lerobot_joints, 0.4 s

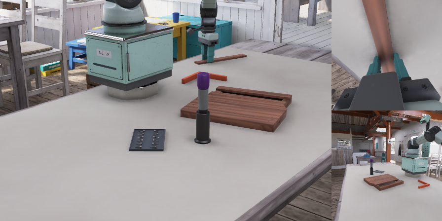R joints -73 74 36 80 -53 45 58, -43 529 17, -1 0 -100, 94 -34 0, 35. Camera 1287 -1265 583, -62 70 -34, 75 66 -1
{"j1.pos": -72.7, "j2.pos": 73.5, "j3.pos": 36.2, "j4.pos": 79.6, "j5.pos": -53.2, "j6.pos": 44.6, "j7.pos": 57.9, "grip.pos": 37}

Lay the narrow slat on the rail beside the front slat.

{"j1.pos": -72.2, "j2.pos": 73.1, "j3.pos": 37.0, "j4.pos": 80.0, "j5.pos": -53.6, "j6.pos": 45.3, "j7.pos": 58.2, "grip.pos": 0}
